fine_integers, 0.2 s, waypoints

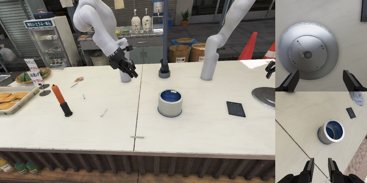R 433 -211 257, -7 52 -85, 64 68 36, 30. L 321 610 142, 0 -1 -100, -34 -94 1, 85. Camera 1041 -111 574, -81 -11 -58, -8 99 -8
43308,-21107,25714,-9340,-26478,-7029,2985,32122,60965,14194,30868,-5413,-55,8540

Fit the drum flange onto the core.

43308,-21113,25710,-9338,-26471,-7020,2931,31275,64643,12294,31391,-1341,-4,8540
